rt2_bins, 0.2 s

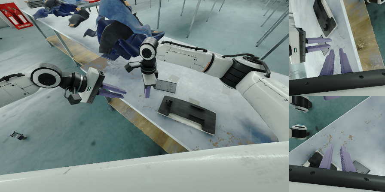R 475 -55 89, -2 2 -100, 100 6 -1, 23. L 435 71 154, 19 -69 -69, -42 58 -70, 16. Base. Head -6 54. Camera 143 -8 526, 59 -6 -81, -10 -99 0

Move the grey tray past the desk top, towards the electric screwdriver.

0 145 105 124 126 127 109 148 128 128 128 128 128 128 222 128 128 128 128 128
